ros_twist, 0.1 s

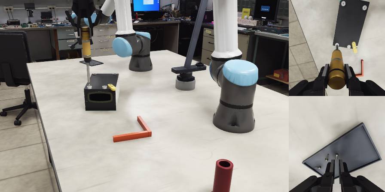R 321 -678 40, -24 7 -97, -29 -96 0, 8. L 512 76 324, 0 0 -100, -97 24 0, 30. Camera 755 1112 471, -40 -84 -36, -91 42 1

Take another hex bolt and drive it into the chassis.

right_twist: {linear: {x: 0.000, y: -0.001, z: -0.023}, angular: {x: 0.00, y: 0.00, z: 0.00}}
right_gripper: {position: 0.009}
left_twist: {linear: {x: 0.000, y: 0.000, z: 0.000}, angular: {x: 0.00, y: 0.00, z: 0.00}}
left_gripper: {position: 0.000}
